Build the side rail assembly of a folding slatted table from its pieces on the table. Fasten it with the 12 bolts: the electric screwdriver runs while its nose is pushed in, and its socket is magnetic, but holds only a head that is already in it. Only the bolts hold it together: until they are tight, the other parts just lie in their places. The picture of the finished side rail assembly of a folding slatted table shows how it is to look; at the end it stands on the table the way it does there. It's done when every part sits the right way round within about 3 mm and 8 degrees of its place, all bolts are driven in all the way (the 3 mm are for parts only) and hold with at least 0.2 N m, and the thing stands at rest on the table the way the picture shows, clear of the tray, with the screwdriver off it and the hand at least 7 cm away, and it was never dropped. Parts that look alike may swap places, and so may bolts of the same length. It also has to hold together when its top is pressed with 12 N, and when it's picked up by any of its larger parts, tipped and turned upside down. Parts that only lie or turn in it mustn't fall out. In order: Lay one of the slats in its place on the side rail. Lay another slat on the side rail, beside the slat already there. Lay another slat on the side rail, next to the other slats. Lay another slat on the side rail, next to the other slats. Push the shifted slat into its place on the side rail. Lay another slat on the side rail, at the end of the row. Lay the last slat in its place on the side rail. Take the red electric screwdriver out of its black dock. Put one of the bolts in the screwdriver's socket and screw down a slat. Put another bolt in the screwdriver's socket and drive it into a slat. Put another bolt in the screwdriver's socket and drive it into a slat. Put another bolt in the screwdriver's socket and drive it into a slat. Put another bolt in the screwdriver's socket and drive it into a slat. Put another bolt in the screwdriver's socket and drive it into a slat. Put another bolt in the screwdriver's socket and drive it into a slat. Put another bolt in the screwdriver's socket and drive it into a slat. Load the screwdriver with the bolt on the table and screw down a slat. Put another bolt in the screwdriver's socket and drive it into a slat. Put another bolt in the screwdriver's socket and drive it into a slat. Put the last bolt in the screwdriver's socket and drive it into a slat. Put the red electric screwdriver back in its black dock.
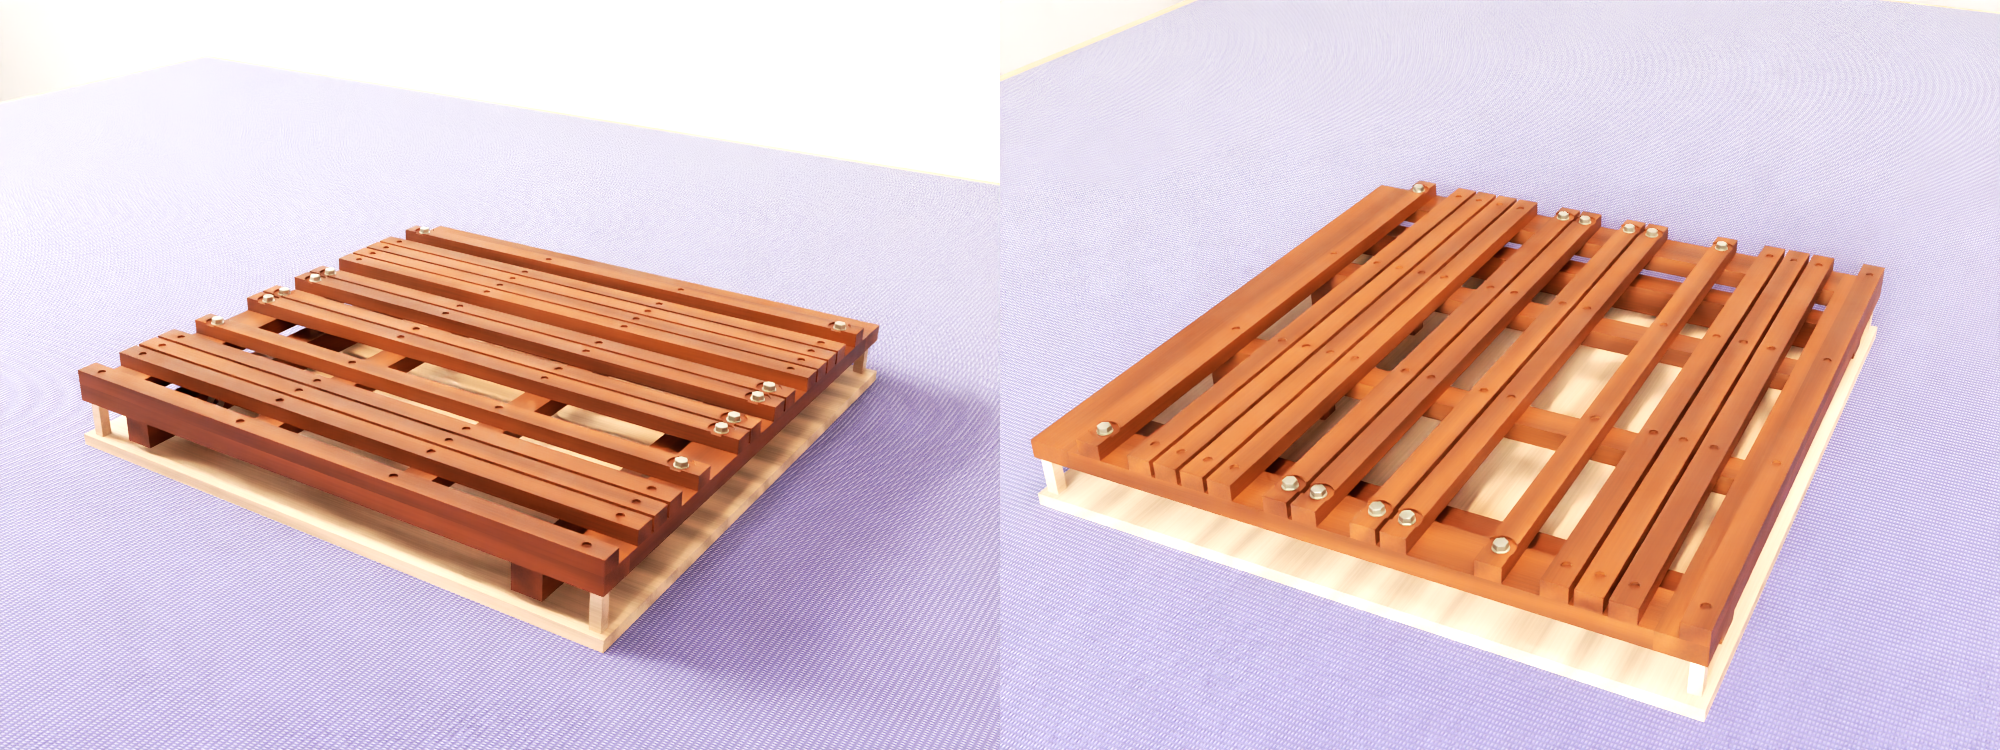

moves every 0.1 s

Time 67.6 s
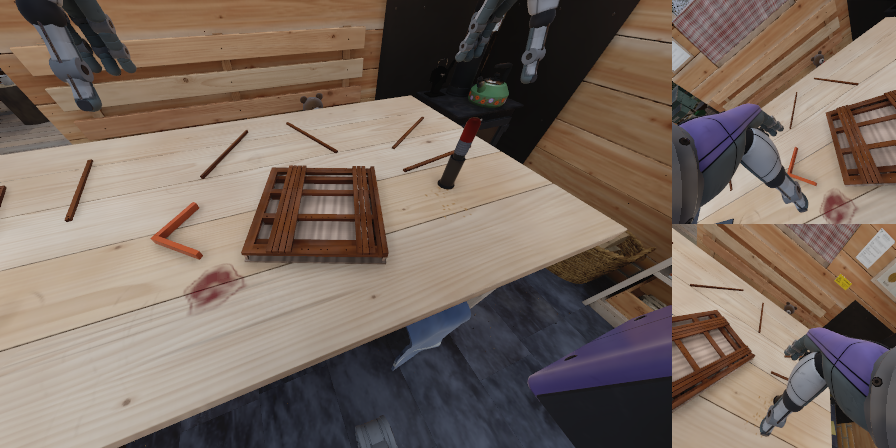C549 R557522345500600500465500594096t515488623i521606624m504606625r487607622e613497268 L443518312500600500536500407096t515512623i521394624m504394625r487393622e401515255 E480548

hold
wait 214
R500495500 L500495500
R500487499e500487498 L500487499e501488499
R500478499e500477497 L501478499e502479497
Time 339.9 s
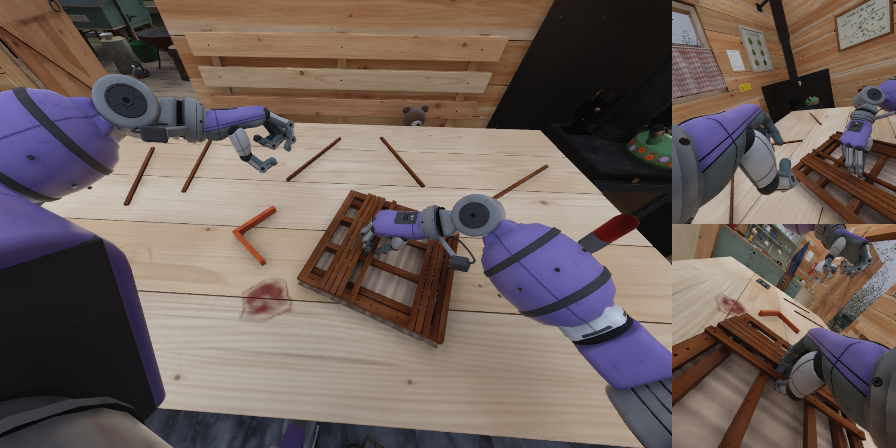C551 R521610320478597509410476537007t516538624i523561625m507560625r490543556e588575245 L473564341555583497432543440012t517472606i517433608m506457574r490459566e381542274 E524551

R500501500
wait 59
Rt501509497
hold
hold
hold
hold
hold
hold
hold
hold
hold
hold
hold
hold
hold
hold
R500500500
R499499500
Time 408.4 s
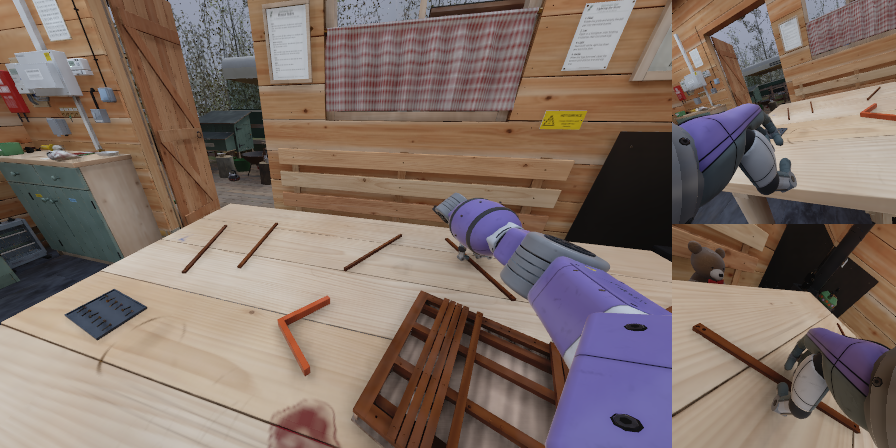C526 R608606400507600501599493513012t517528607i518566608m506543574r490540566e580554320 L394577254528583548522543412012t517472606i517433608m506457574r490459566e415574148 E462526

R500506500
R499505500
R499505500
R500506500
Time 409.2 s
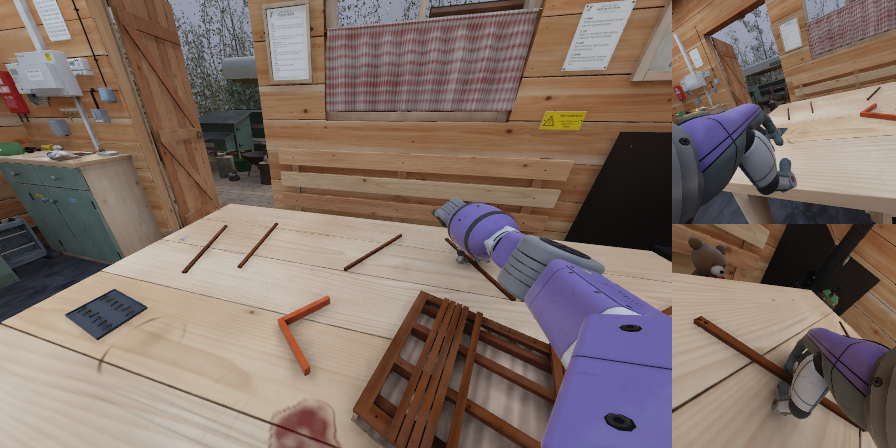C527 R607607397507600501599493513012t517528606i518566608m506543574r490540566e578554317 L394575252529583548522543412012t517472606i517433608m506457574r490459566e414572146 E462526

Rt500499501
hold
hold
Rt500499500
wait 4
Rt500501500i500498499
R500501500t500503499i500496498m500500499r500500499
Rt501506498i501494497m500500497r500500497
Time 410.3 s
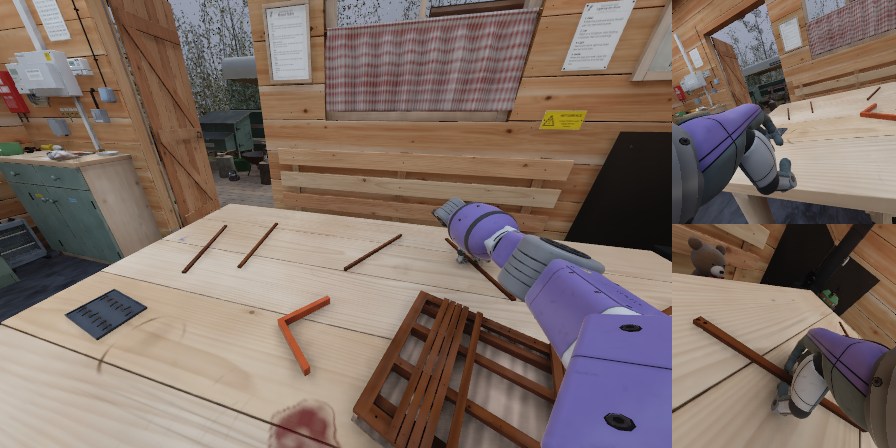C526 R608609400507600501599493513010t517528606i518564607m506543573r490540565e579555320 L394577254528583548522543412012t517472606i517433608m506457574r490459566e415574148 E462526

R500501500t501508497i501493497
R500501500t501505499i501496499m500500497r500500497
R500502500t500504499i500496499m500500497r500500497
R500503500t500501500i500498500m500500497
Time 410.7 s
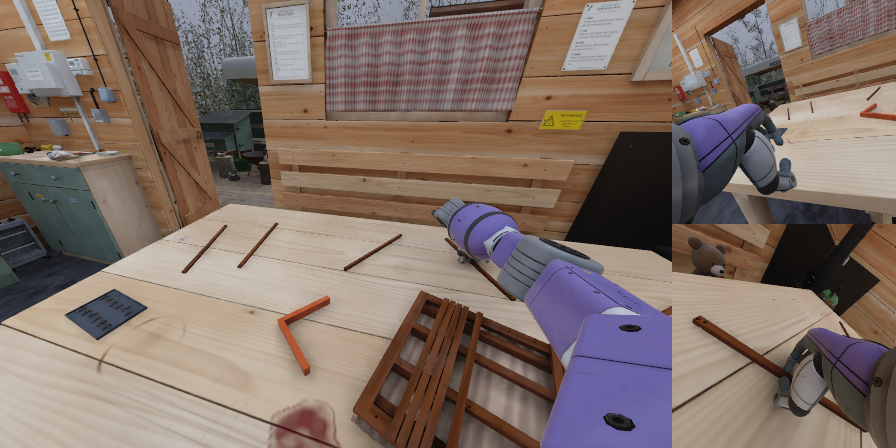C526 R608610400507600501599493513001t518535604i519559605m506543569r490541561e579556320 L394577254528583548522543412012t517472606i517433608m506457574r490459566e415574148 E462526

R500504500t500503499i500497499m500500497r500500497
R500505500m500500497r500501497
Rt500505500i501495499m500500497
Ri501494499m500500497r500501498
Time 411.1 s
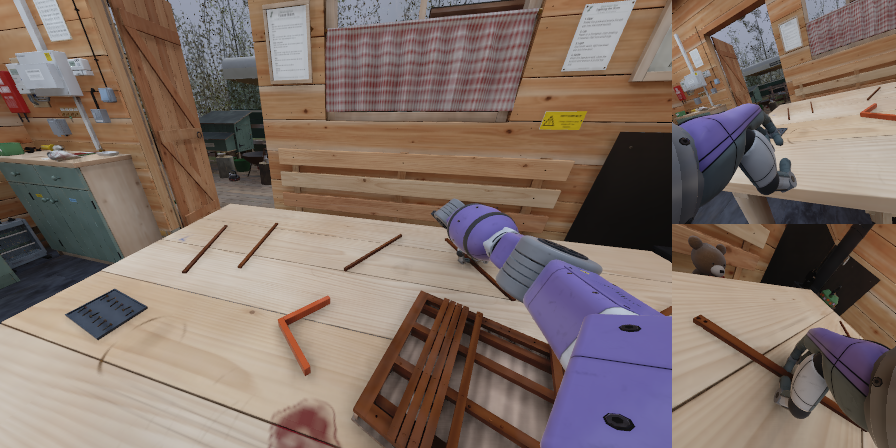C527 R607608397507600501599493513000t518536603i519559606m506543565r490541558e578554317 L394575252529583548522543412012t517472606i517433608m506457574r490459566e414572146 E462526

Rm500501498r500501498
Ri501493498m500501498
Rt500505499m500501499r500501499
Rm500501499
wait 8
Ri501493497
hold
R500502500
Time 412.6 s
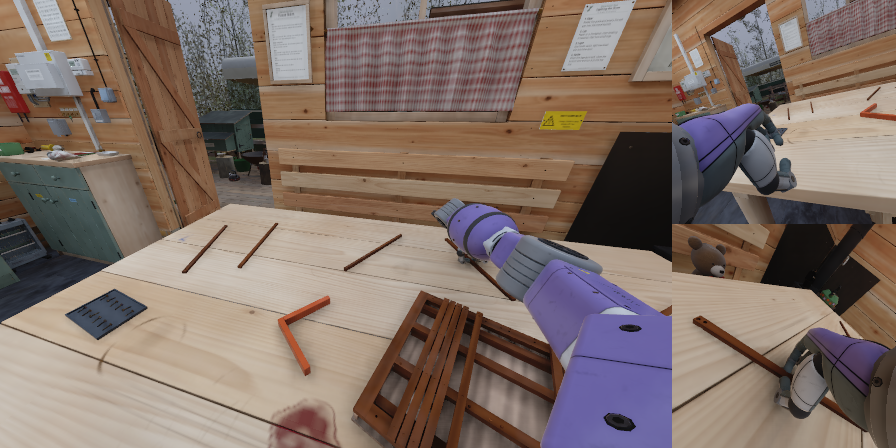C527 R607608397507600501599493513001t518536604i518558607m506545563r490543556e578554317 L394575252529583548522543412012t517472606i517433608m506457574r490459566e414572146 E462526

R500497499
R501493499
R501491500t501507498i502493496
R500492500
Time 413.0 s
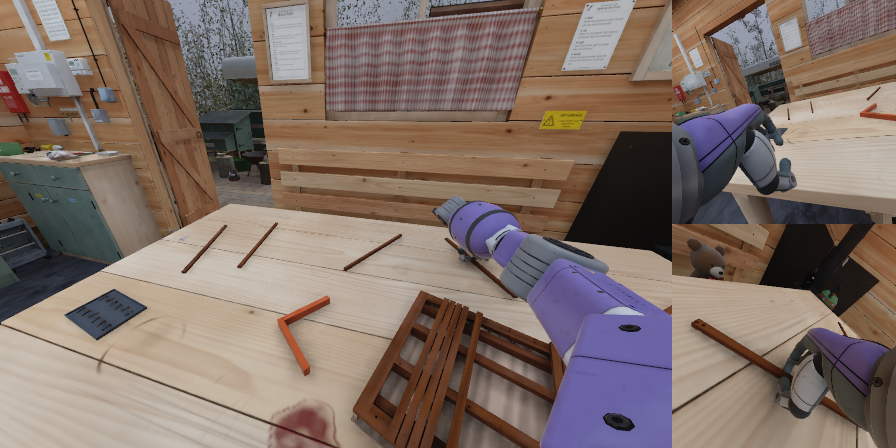C526 R608607399507600501599493513001t518535605i519558607m506545563r490543556e580555320 L394577254528583548522543412012t517472606i517433608m506457574r490459566e415574148 E462526

hold
Ri501492496
Ri500492496
hold
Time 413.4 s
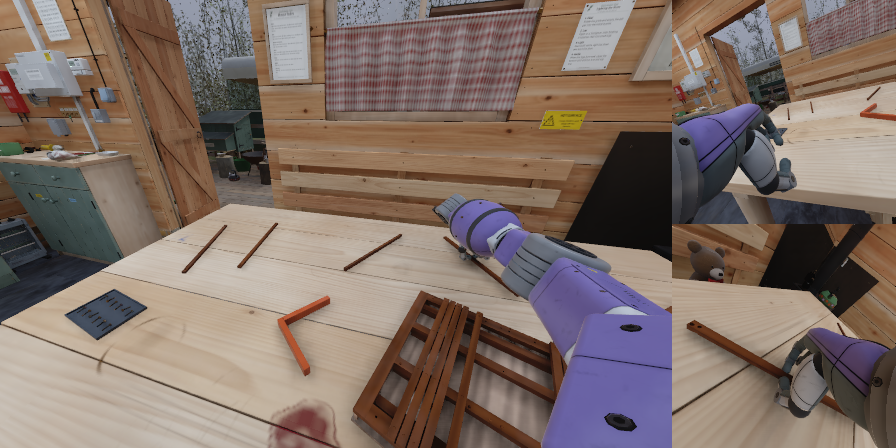C526 R608607399507600501599493513001t518536606i519558607m506545563r490543556e580555320 L394577254528583548522543412012t517472606i517433608m506457574r490459566e415574148 E462526

hold
hold
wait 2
R500497501 L500497500
R500491501e496496500 L500491500e501497502
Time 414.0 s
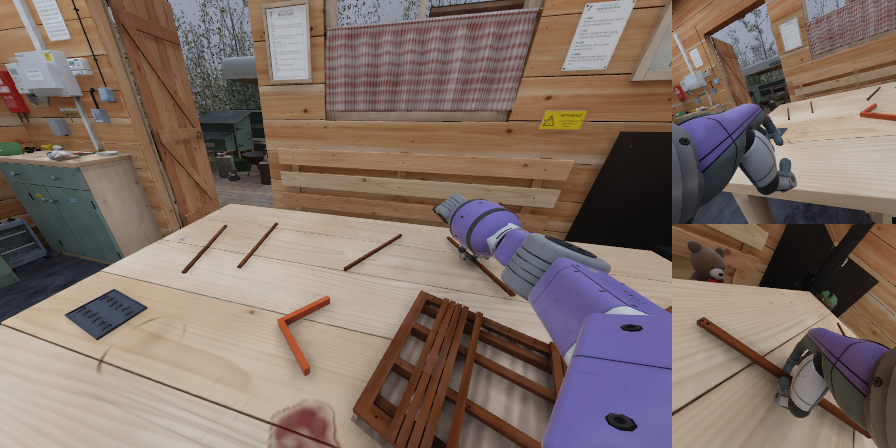C526 R608606400507600501599493513001t518535606i518558607m506545563r490543556e580554320 L394576254528583548522543412012t517472606i517433608m506457574r490459566e415574148 E462526

R500484500e495491499 L500483500e502491504
R500478500e494484499 L500477500e502484503
R499473500500500500500e493479500 L500472500e502478502
R499469500e492475500 L500469500500500500500e502474502
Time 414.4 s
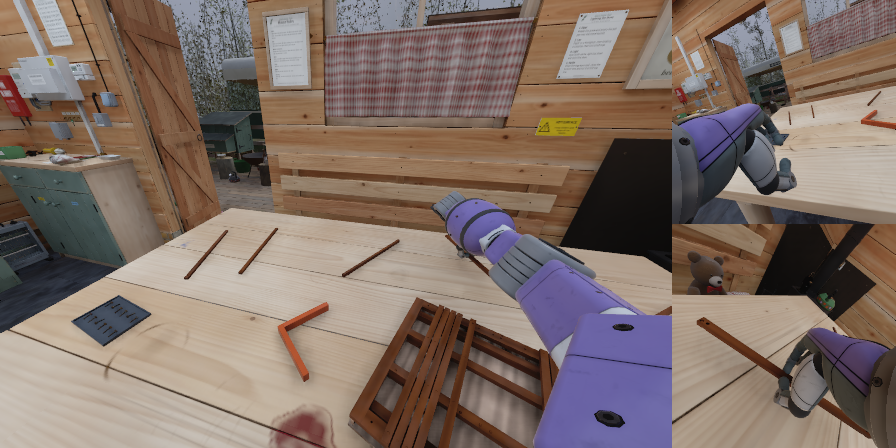C526 R608603399507600501599493512001t518535606i518558607m506545563r490543556e577554319 L393573256529583548521543412012t517472606i517433608m506457574r490459566e412573151 E462526

R500468500e492472500 L500468500e502472502
R500469500e491472499 L500470500e504472503
R500472500e489473499 L500472500e505474504
R500479499e489477499 L500479500e507479504
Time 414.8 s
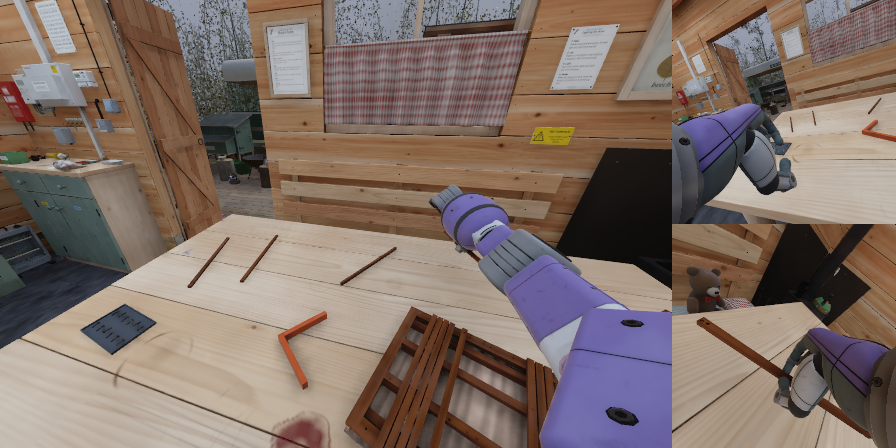C526 R604599399507600501599493512001t518535606i518558607m506545563r490543556e571553320 L390569255529583548521543412012t517472606i517433608m506457574r490459566e408573151 E462526

R500486499e490484498 L499486500e507485504
R500494499e491492498 Le507492503
R500500499
hold
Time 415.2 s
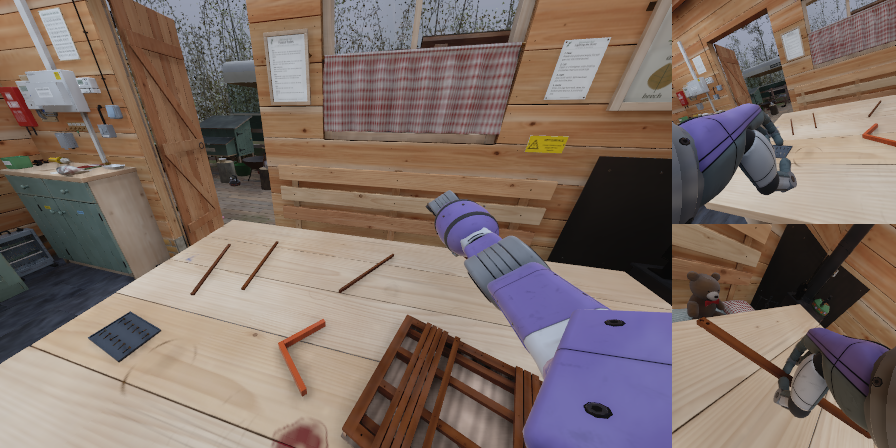C526 R603606402507600501599493512001t518535606i518557607m506545563r490543556e567559323 L388576259529583548521543412012t517472606i517433608m506457574r490459566e409579156 E462526

hold
hold
L500499500
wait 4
Lt500501501i500499502m500500501
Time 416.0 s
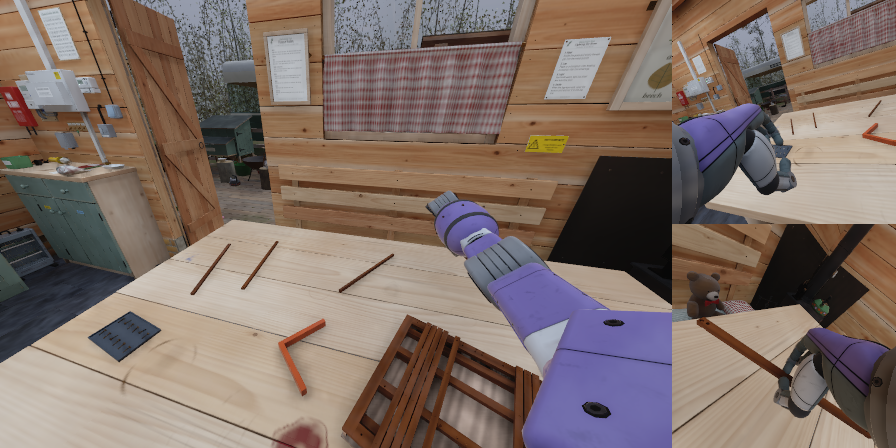C526 R603606402507600501599493512001t518535606i518557607m506545563r490543556e567559323 L388576259529583548521543412012t517472606i517433608m506457574r490459566e409579156 E462526

Lt501507509i499491511m499499512
Lt502520517i501477517m498486535
Lt499532516i503467514m499463547
Lt499530508i506473505m501442537
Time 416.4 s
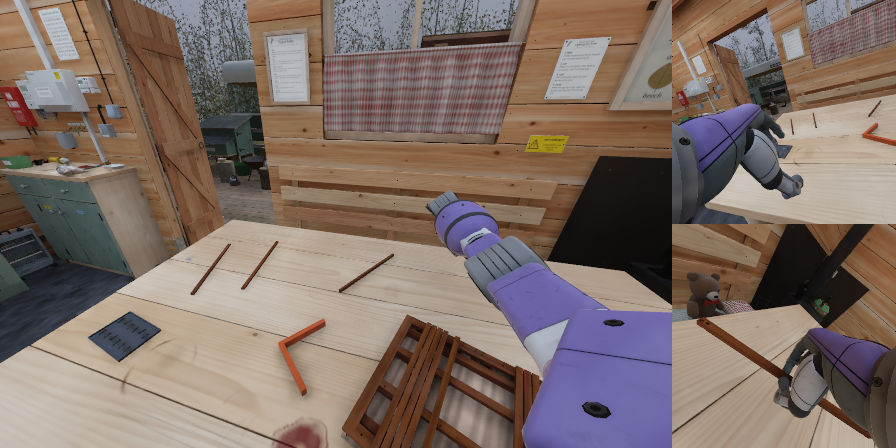C526 R603606402507600501599493512001t518535606i518557607m506545563r490543556e567559323 L388576259529583548521543412064t518498624i519403626m504435618r490459566e409579156 E462526

Lt498519501i506486499m502451516
Lt498509498i504495498m502471502
Lt498504499
Lm500496500
Li500497499
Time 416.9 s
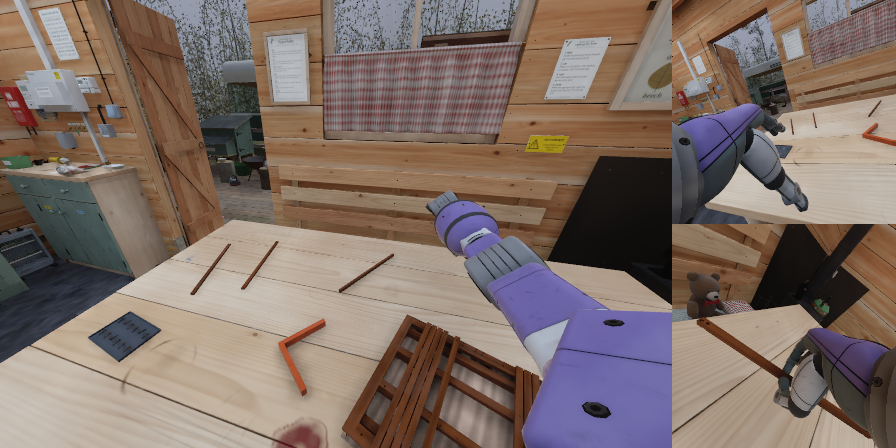C526 R603606402507600501599493512001t518535606i518557607m506545563r490543556e567559323 L388576259529583548521543412096t515512623i523398625m507394625r490459566e409579156 E462526

hold
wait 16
Ri502492495
hold
hold
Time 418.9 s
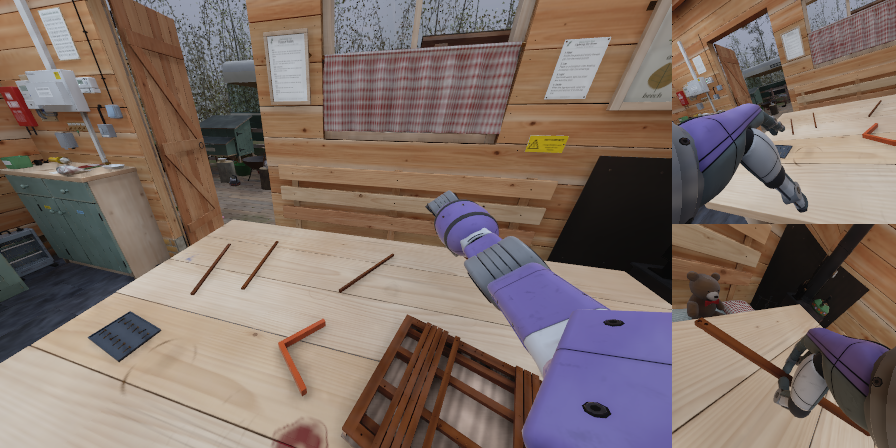C526 R603606402507600501599493512001t518535606i519557607m506545563r490543556e567559323 L388576259529583548521543412096t515512623i523396625m506393625r490459566e409579156 E462526

hold
hold
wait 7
R498499499499499500500 L501500501m500501500
R494495496497498501500 L502499502501501501500
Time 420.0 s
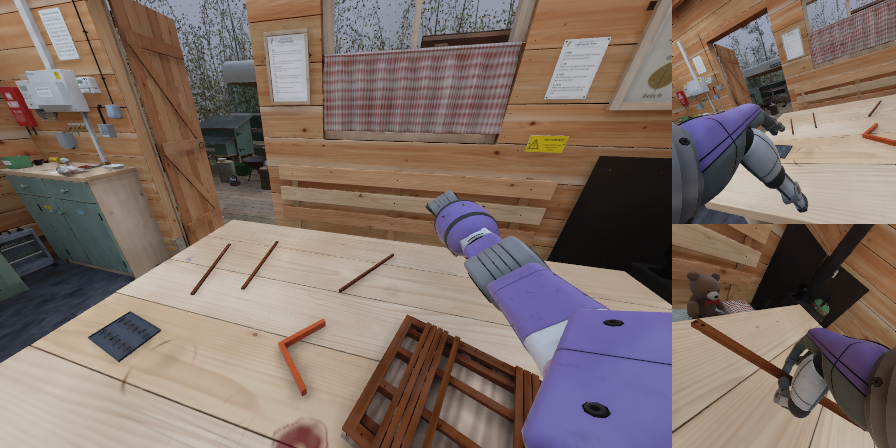C526 R603606402507600501599493513001t518535606i519557607m506545563r490543556e567559323 L389576259529583548521543412096t515512623i523396625m506393625r490459566e409579156 E462526

R486492493495495502500 L504498503502503501500t500499500i500501500
R475490488491491504500 L507498505503504502500t500494502i500503501m500503501r500500499
R466491484488488506500 L509498507504505503500t500485504i500507502m500509501r500500497
R463490483487487508500 L511497509506506504500t500498501i501498500m500503500r500500501
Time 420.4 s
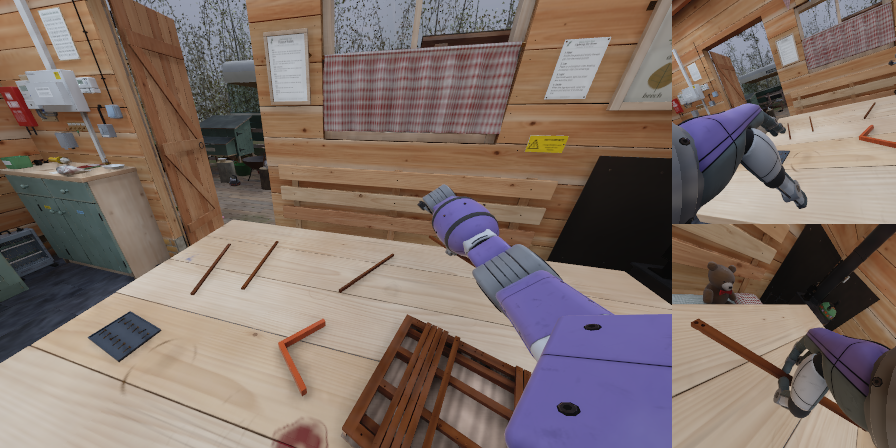C526 R593602397503599490597500525001t518535606i519557607m506545563r490543556e571562320 L391575261529582549515547413092t515506625i523401626m506397626r490459565e409580157 E462526

R464491484487487509500 L514497510507507504500t500500499i500500499m500501499r500500501
R469492485488489508500 L515497511507508505500t500503499i500496499
R474494487490491507500 L516496512508509506500t500489502i500501500m500505500r500500499
R479495490492493506500 L516496511508509506500t501473503i500508501m500513500r500500497
